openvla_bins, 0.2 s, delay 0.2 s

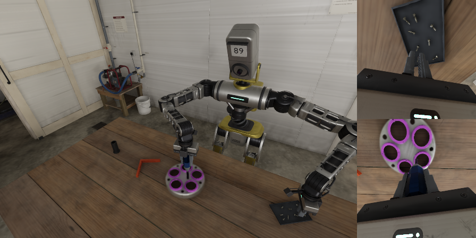R 42 216 886, 7 84 54, 94 12 -31, 33. L 547 416 794, 7 84 54, 35 -52 78, 10. Base. Camera 854, -7 -84 -54

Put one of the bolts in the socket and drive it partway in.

128 129 132 128 128 128 54 128 135 132 129 138 134 24 128 128 128
